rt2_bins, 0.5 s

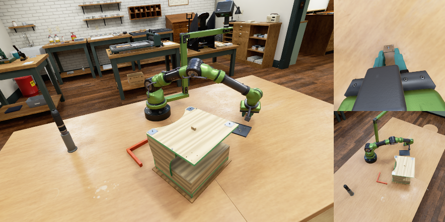R 286 459 782, -45 34 -82, 61 80 0, 28. Camera 957 -238 1350, -83 26 -50, 35 93 -9

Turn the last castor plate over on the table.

0 132 126 125 84 72 134 184
